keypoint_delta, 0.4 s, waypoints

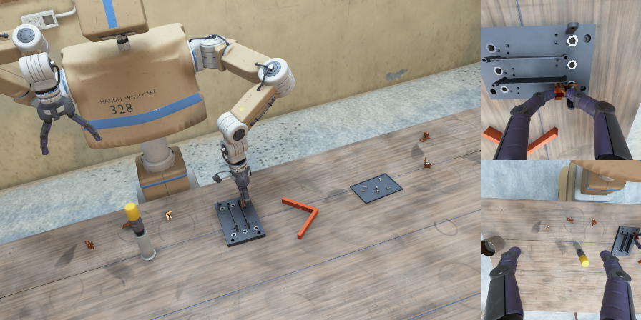R -560 638 979, 0 100 0, 96 0 29, 126, tips 0 -74 146, 0 74 147. L -101 980 1051, 3 100 2, -28 -1 96, 15, tips 0 16 145, 0 -15 146. Base. Camera 1025, -7 61 79, 99 12 0

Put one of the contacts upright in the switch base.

R500500500500500500500500500 L500506500504500486496500514t500497499i500505498 B500499500
